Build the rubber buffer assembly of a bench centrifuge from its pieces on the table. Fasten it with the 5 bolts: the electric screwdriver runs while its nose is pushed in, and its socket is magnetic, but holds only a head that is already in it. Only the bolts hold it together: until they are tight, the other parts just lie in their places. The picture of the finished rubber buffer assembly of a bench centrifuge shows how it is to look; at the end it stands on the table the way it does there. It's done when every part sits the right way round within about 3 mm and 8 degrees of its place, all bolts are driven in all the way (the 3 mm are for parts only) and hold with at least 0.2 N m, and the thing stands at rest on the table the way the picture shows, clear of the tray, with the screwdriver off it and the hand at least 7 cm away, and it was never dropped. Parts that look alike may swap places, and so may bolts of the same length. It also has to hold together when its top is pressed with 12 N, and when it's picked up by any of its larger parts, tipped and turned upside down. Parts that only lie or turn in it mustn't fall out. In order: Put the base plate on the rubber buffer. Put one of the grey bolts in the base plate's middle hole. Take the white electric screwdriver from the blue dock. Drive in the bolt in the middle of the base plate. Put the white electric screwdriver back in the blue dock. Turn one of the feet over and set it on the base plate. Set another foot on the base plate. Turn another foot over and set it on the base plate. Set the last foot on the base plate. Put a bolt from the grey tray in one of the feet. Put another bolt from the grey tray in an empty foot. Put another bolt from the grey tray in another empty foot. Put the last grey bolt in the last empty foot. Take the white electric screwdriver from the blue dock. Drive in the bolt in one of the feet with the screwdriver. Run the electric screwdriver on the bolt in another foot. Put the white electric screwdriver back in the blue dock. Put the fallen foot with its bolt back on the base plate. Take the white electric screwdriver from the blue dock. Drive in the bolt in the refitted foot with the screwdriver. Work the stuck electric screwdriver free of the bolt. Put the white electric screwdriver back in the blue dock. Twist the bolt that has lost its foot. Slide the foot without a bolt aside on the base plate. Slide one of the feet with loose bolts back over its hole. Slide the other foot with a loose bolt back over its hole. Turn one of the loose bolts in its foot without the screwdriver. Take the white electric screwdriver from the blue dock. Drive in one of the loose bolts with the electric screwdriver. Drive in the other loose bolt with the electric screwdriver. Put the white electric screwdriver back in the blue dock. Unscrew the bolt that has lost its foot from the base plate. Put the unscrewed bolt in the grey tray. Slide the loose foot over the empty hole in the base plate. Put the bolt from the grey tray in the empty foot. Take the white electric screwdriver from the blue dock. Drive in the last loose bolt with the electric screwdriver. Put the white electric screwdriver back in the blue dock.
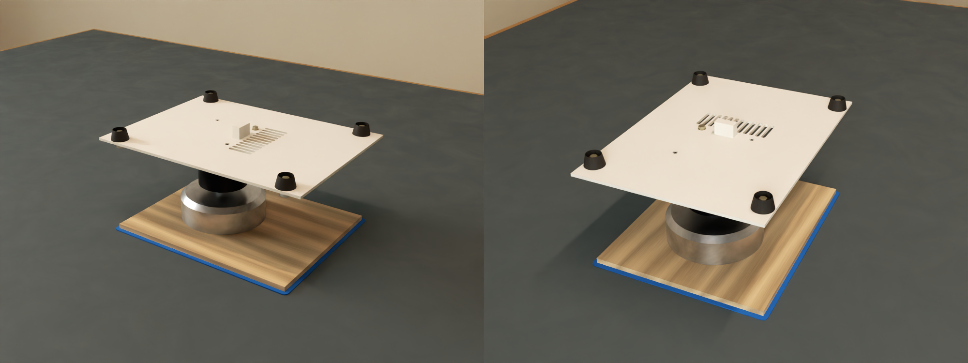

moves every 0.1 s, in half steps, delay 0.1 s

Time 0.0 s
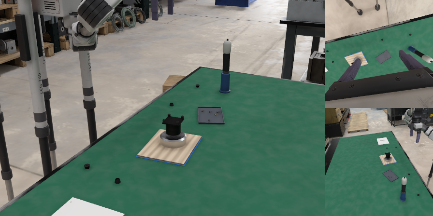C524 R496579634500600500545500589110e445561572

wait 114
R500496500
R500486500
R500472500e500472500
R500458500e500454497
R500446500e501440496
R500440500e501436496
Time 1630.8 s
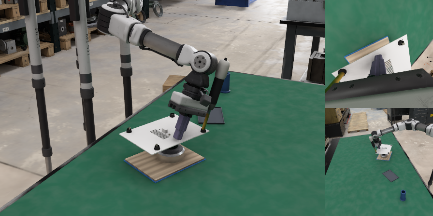C524 R507645518467592477422460451000e456572584

hold
hold
hold
hold
hold
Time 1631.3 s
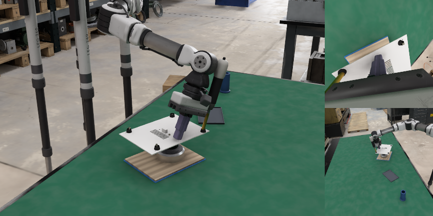C524 R507645518467592477422460451000e456572584

hold
hold
hold
hold
hold
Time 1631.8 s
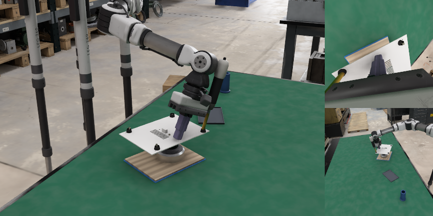C524 R507645518467592477422460451000e456572584

hold
hold
hold
hold
hold
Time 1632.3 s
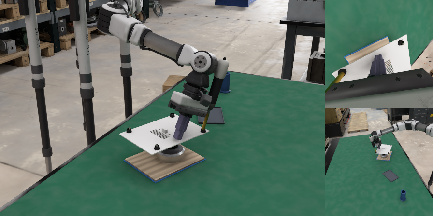C524 R507645518467592477422460451000e456572584

hold
hold
hold
hold
hold
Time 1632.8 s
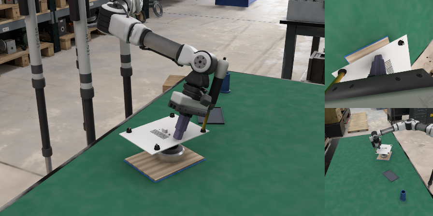C524 R507645518467592477422460451000e456572584

hold
hold
hold
hold
hold
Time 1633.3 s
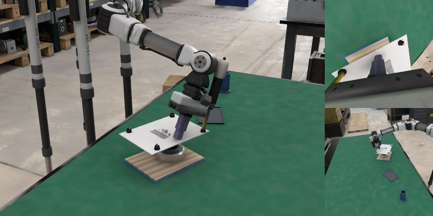C524 R507645518467592477422460451000e456572584

hold
hold
hold
hold
hold
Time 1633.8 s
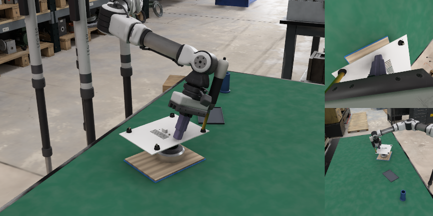C524 R507645518467592477422460451000e457572584

hold
hold
hold
hold
hold
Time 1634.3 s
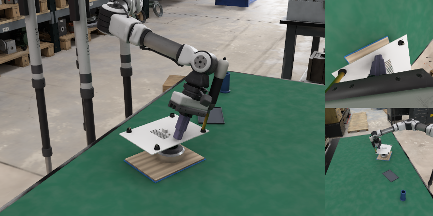C524 R507645518467592477422460451000e456572584

hold
hold
hold
hold
hold
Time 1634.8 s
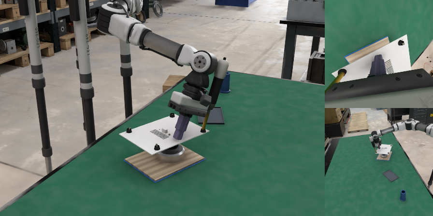C524 R507645518467592477422460451000e456572584

hold
hold
hold
hold
hold
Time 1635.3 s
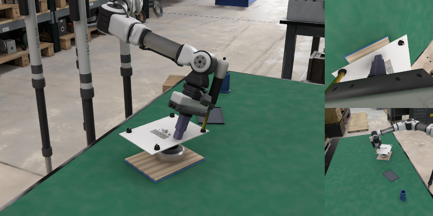C524 R507645518467592477422460451000e456572584

hold
hold
hold
hold
hold
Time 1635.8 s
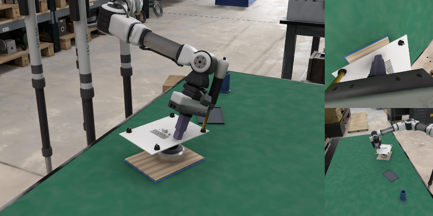C524 R507645518467592477422460451000e456572584

hold
hold
hold
hold
hold
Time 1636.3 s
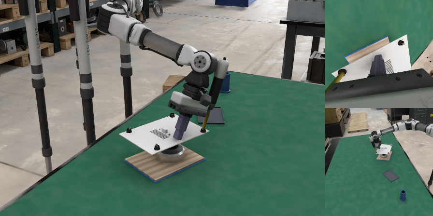C524 R507645518467592477422460451000e456572584

hold
hold
hold
hold
hold
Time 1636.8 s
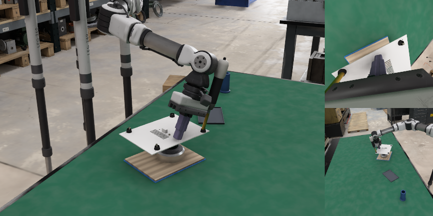C524 R507645518467592477422460451000e456572584

hold
hold
hold
hold
hold
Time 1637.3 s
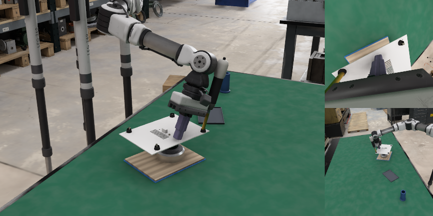C524 R507645518467592477422460451000e456572584

hold
hold
hold
hold
hold
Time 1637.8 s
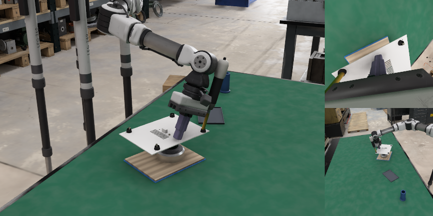C524 R507645518467592477422460451000e456572584

hold
hold
hold
hold
hold
